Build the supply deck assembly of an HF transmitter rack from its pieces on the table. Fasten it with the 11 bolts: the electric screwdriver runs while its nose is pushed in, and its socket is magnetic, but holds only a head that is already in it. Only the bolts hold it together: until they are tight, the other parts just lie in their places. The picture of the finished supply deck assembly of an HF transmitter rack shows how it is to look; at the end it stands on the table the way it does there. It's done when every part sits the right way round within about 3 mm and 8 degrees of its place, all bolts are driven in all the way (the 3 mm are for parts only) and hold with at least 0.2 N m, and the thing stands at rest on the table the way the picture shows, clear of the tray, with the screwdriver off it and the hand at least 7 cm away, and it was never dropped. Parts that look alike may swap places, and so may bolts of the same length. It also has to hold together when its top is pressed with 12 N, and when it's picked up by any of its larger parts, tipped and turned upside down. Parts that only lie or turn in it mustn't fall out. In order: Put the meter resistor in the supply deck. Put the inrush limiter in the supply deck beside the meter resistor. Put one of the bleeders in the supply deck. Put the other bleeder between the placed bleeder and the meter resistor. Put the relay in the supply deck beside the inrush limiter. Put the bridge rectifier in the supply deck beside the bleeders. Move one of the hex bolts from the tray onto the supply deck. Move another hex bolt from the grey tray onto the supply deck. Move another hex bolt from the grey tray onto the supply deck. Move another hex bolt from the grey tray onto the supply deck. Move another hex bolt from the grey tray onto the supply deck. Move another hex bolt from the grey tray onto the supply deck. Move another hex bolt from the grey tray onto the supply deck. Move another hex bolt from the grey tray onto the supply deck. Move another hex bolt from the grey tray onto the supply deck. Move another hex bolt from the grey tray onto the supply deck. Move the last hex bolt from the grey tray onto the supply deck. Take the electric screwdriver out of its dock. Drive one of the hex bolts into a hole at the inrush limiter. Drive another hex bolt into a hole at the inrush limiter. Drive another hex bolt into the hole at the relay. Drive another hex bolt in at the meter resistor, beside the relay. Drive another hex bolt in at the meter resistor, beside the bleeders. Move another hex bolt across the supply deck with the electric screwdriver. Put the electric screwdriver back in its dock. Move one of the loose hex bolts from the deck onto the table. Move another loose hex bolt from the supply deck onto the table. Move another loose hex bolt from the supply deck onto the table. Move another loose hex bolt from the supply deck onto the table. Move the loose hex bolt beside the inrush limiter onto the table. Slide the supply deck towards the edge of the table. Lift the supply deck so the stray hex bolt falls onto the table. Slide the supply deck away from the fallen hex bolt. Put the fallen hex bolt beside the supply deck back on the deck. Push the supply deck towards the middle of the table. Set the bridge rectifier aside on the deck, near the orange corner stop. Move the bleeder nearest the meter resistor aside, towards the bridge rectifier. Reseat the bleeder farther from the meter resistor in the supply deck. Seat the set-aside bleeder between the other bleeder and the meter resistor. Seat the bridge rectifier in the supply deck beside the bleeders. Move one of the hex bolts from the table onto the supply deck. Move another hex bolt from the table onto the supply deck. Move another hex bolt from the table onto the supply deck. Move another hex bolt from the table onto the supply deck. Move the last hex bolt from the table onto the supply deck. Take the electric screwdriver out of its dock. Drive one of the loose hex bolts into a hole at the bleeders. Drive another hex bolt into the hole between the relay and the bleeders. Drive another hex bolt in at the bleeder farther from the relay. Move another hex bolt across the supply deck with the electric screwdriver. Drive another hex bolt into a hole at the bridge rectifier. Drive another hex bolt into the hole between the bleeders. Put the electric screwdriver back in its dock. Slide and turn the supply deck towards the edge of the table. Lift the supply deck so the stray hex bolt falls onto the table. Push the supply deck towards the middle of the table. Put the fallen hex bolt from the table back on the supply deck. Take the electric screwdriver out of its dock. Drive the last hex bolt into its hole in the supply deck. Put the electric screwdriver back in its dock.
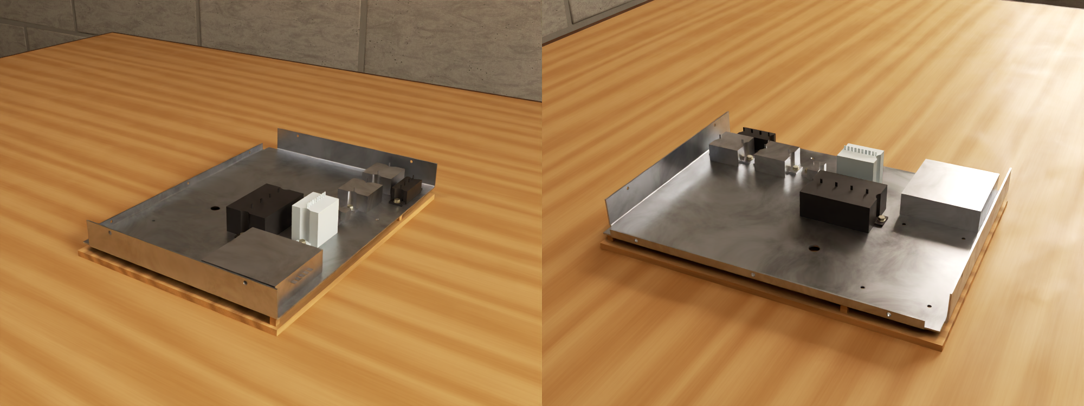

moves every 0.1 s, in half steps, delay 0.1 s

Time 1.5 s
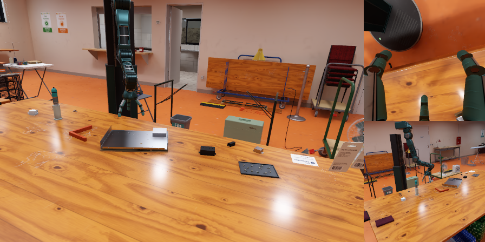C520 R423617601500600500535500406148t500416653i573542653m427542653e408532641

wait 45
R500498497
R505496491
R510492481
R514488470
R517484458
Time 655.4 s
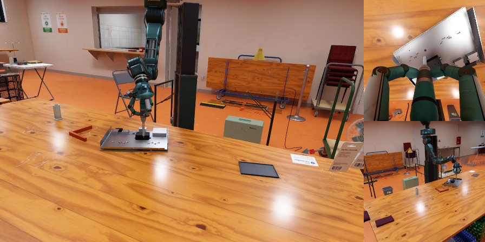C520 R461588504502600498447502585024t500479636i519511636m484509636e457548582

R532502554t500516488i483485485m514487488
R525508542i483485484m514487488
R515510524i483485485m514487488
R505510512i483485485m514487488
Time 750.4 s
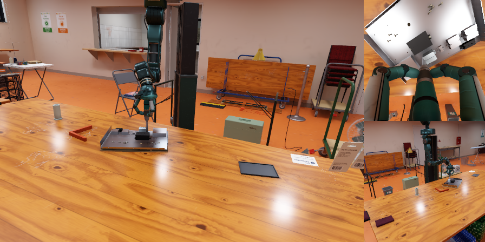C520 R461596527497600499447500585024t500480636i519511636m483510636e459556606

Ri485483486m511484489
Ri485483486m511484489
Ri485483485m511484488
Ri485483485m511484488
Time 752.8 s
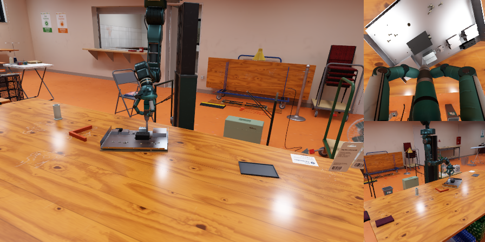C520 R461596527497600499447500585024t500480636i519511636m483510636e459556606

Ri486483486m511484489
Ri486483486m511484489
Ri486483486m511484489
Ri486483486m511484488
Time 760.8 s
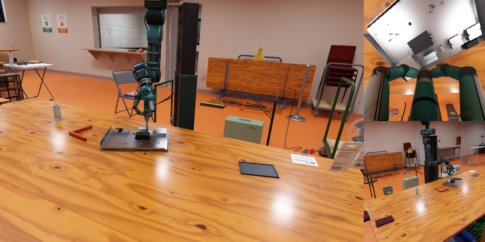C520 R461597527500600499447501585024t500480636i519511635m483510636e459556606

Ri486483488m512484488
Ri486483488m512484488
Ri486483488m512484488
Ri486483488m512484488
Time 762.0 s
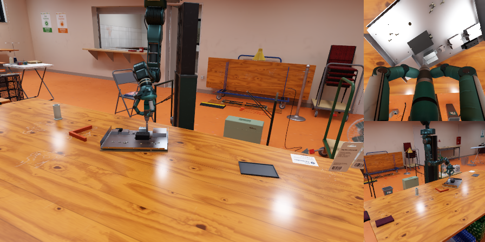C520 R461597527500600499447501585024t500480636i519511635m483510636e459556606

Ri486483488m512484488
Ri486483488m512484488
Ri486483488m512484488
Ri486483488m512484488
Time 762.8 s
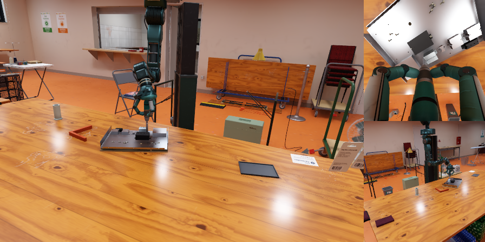C520 R461597527500600499447501585024t500480636i519511635m483510636e459556606

Rt500516488i486483488m512484487
Ri486483488m512484487
Rt500515489i486483488m512484488
Ri486483488m512484487
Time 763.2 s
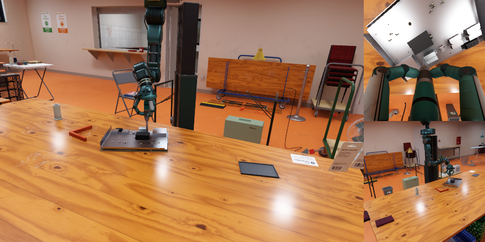C520 R461597527500600499447501585024t500480636i519511635m483510636e459556606

Ri486483488m512484487
Rt500516488i486483488m512484487
Ri487483488m512484487
R500498500i487483488m512484487
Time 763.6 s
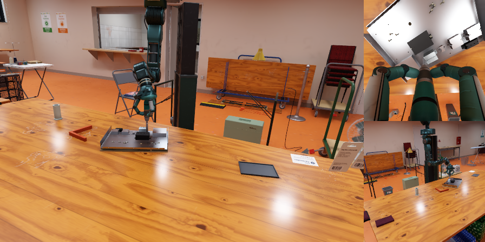C520 R461597527500600499447501585024t500480636i519511635m483510636e459556606

R500494500t500515489i487483488m512484487
R500488500i487483488m512484487
R500484500t500516488i487483488m512484487
Ri487483488m512484488
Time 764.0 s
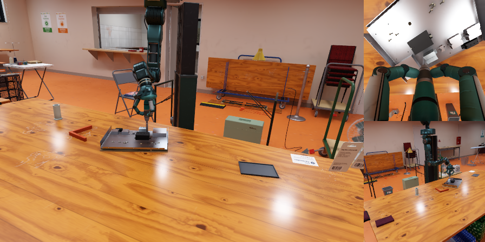C520 R461596527500600499447501585024t500480636i519511636m483510636e459556606

R498494501i487483488m512484487
Ri487483488m512484488
Ri487483488m512484488
Ri487483488m512484488
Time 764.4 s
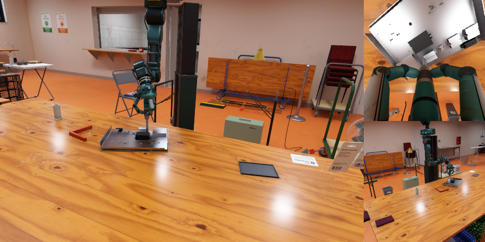C520 R461595527501600499447501585024t500480636i519511636m483510636e459555606

Rt500515488i487483488m512484487
Ri487483488m512484487
Rt500516488i487483488m512484487
R501492502i487483488m512484487
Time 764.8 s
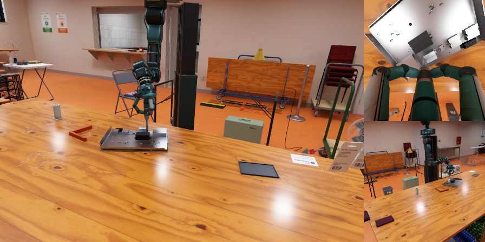C520 R461595527501600499447501585024t500480636i519511636m483510636e459555606

R501484502t500515488i487483488m512484487
R502472499i487483488m512484488
R503464495i487483488m512484487
R509458482t500516488i487483488m512484487
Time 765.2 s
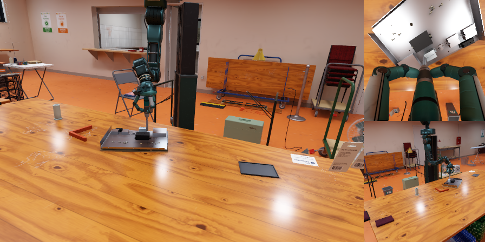C520 R461591527501600499447501585024t500480636i519511636m483510636e459555605

R516460469i487483488m512484487
R522468448t500515489i487483488m512484488
R527478433i487483488m512484488
R533492423t500515488i487483488m512484487
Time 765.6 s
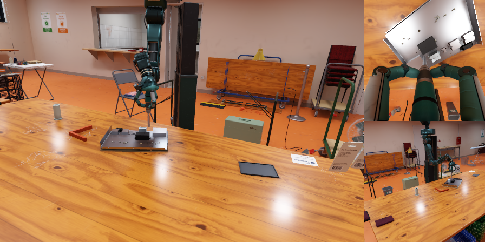C520 R465584519501600499447501585024t500480636i519511636m483510636e459553597

R537504422t500516488i487483488m512484487
R533510436i487483488m512484487
R523512455t500515488i487483488m512484487
R511512475t500515489i487483488m512484488
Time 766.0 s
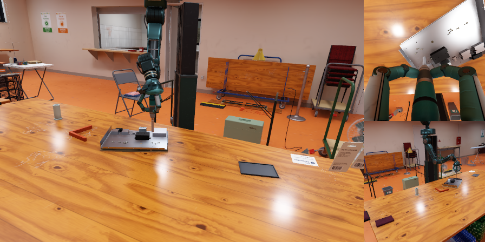C520 R472585504501600500447501585024t500480636i519511636m483510636e461548583

R505510491t500515488i487483488m512484487
R502506499t500516488i487483488m512484487
Ri487483488m512484487
Rt500515488i487483488m512484487
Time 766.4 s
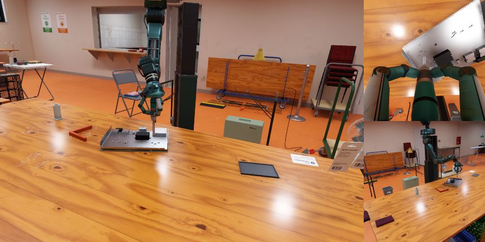C520 R473587502501600499447501585024t500480636i519511636m483510636e461547581

Rt500515489i487483488m512484488
Rt500515488i487483488m512484487
Rt500516488i487483488m512484487
Ri487483488m512484487
Rt500515488i487483488m512484487
R500498500i487483488m512484488
Ri487483488m512484487
Rt500516488i487483488m512484487
R499500498i487483488m512484487
R499504498t500515488i487483488m512484487
R499510496t500515489i487483488m512484488
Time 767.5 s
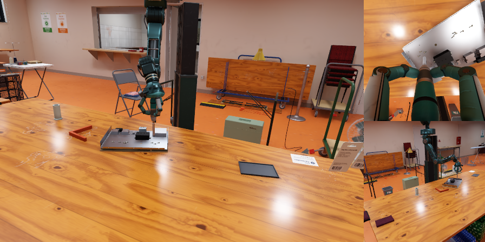C520 R472587502501600499447501585024t500480636i519511636m483510636e461547581

R496518493t500515488i487483488m512484487
R496526493t500516488i487483488m512484487
R498530494i487483488m512484487
R499526496t500515488i487483488m512484487
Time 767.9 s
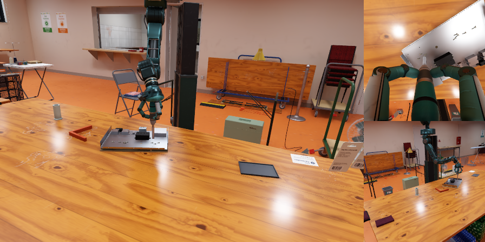C520 R472592500501600499447501585024t500480636i519511636m483510636e461547580

R499520498i487483488m512484488
R499512498i487483488m512484487
R497506500t500516488i487483488m512484487
Ri487483488m512484487
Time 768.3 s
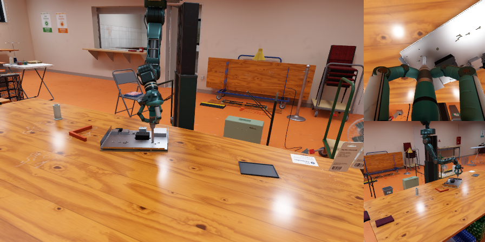C520 R472596500501600499447501585024t500480636i519511636m483510636e461547581

R500500500t500515489i487483488m512484488
Ri487483488m512484488
Ri487483488m512484487
Rt500515488i487483488m512484487
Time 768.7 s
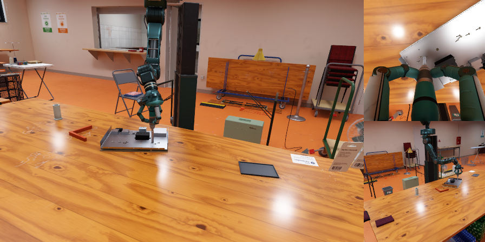C520 R472596500501600499447501585024t500480636i519511636m483510636e461547580

Ri487483488m512484487
Ri487483488m512484487
R497500500500498500500i487483488m512484487
R494500499500494500500i487483488m512484487
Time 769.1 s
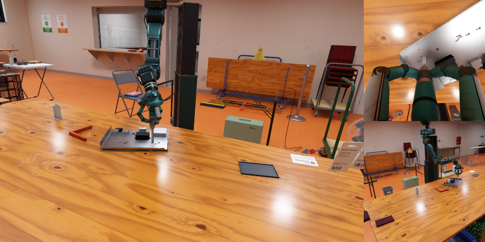C520 R472596500501600499447501585024t500480636i519511636m483510636e461547580

R489500499498486501500i487483488m512484488
R483498498500480503500t500515489i487483488m512484488
R477498498501476502500i487483488m512484488
R471500496501474502500i487483488m512484488
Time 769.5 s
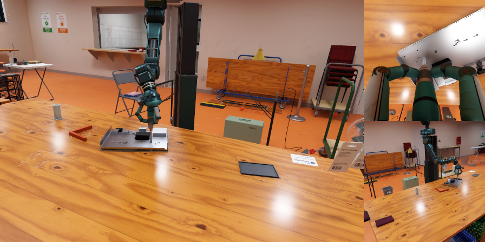C520 R469596499500600499438501578024t500480636i519511636m483510636e460547580

R472500495498476501500i487483488m512484488
R476500496498482501500i487483488m512484488
R483500498500488500500i487483488m512484488
R489500499i487483488m512484488
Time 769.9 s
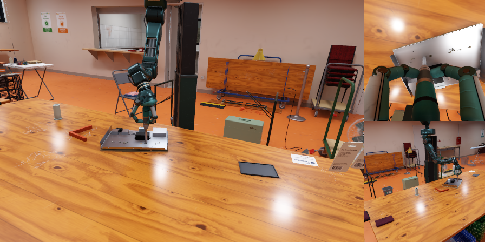C520 R464596499499600498426501568024t500480636i519511636m483510636e457545577

R494500499i487483488m512484488
R497500500i487483488m512484488
Ri487483488m512484488
Ri487483488m512484488
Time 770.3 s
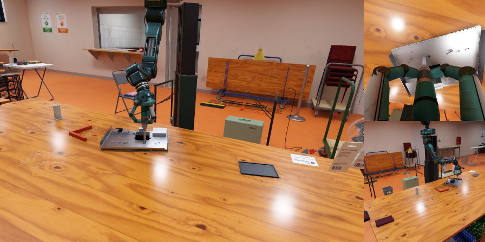C520 R462596498500600499426501567024t500480636i519511636m483510636e456545576

Ri487483488m512484488
Ri487483488m512484488
Ri487483488m512484488
Ri487483488m512484488
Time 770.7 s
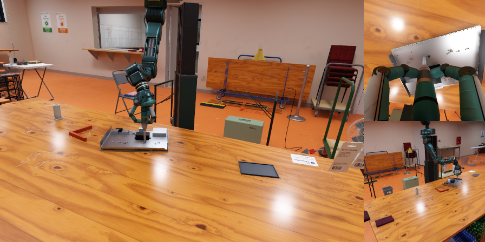C520 R462596498500600499426501567024t500480636i519511636m483510636e456545576

R500498500i487483488m512484488
R500496500i487483488m512484488
Ri487483488m512484488
R500496500t500515488i487483488m512484488
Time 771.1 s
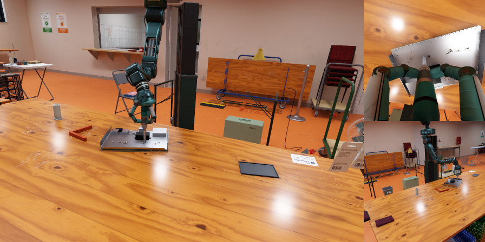C520 R462596498500600499426501567024t500480636i519511636m483510636e456545576

Ri487483488m512484488
Ri487483488m512484488
Ri487483488m512484488
Ri487483488m512484488
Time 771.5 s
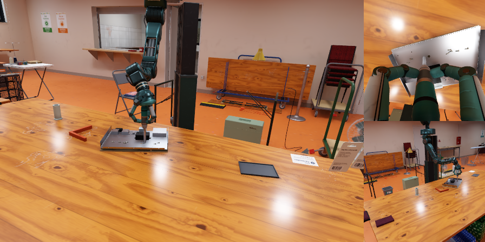C520 R462596498500600499426501567024t500480636i519511636m483510636e456545576

Ri487483488m512484488
Ri487483488m512484488
Ri487483488m512484488
Ri487483488m512484488
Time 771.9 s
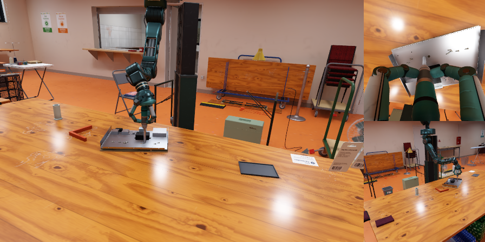C520 R462596498500600499426501567024t500480636i519511636m483510636e456545576

R497500503i487483488m512484488
R491500502502498496500i487483488m512484488
R487500500502498493500i487483488m512484488
R486498499499500493500i487483488m512484488
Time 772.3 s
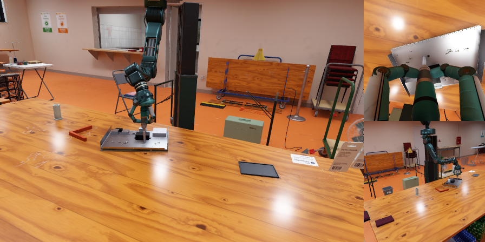C520 R461596499501600500425501566024t500480636i519511636m483510636e455544576

R487500500499502493500i486483488m512484488
R487500500501500492500i486483488m512484488
R487500500501500489500i486483488m512484488
R486500499501500489500i486483488m512484488
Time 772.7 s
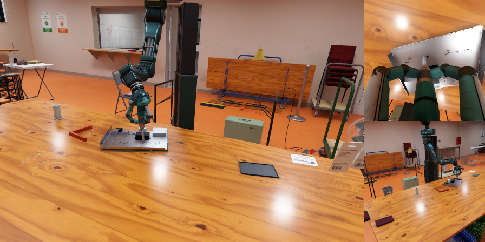C520 R459596498507600500425506566024t500480636i519511636m483510636e453544575

R484500500500500490500i486483488m512484488
R486502499500500490500i486483487m512484487
R486502499501500489500t500516488i486483487m512484487
R486500499501500489500t500515489i486483488m512484488
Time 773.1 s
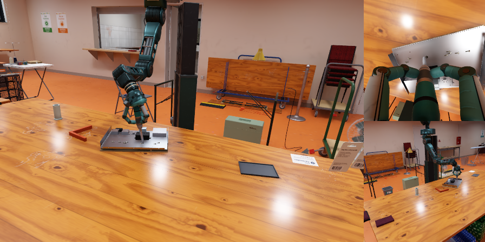C520 R456596498515599500426512566024t500480636i519511636m483510636e450543574

R487500500501500492500i486483488m512484488
R489500499501500492500i486483488m512484488
R490500500499500493500t500515488i486483487m512484487
R490498500499500493500t500516488i486483487m512484487
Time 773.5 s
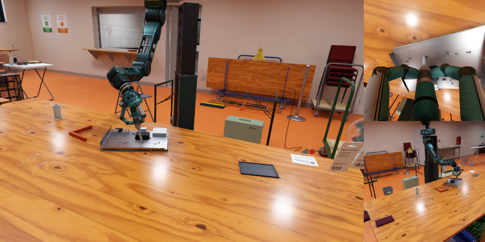C520 R454597498523597500427517567024t500480636i519511636m483510636e447541573

R493498501i486483487m512484487
R494498499t500515489i486483488m512484488
R497498500500500500500i486483488m512484488
Rt500515488i486483487m512484487
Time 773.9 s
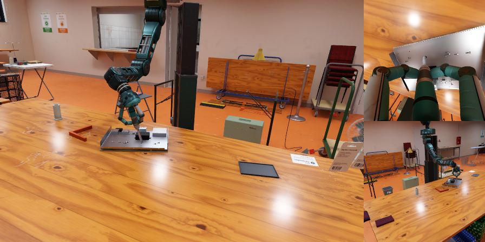C520 R452597498525597500428519567024t500480636i519511636m483510636e445541572

R499496498t500516488i486483487m512484488
Ri486483487m512484487
R496496501t500515488i486483487m512484487
R491496502t500515489i486483488m512484488
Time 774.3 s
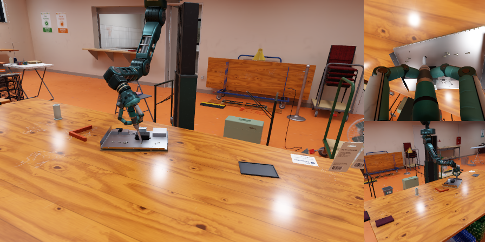C520 R452596498525597500428519567024t500480636i519511636m483510636e445540572

R490496500i486483487m512484487
R490498500t500516488i486483487m512484488
R490500500i486483487m512484488
R491502502t500515488i486483487m512484487
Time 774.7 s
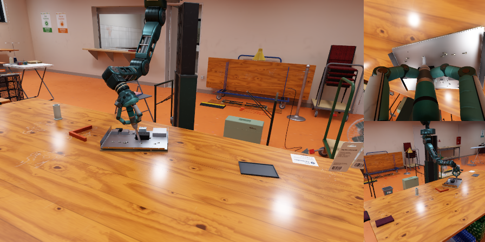C520 R450596498525597500428519567024t500480636i519511636m483510636e444540572

R493504501t500515489i486483487m512484488
R497504500i486483487m512484487
R499504498t500516488i486483487m512484488
R499504498i486483487m512484488
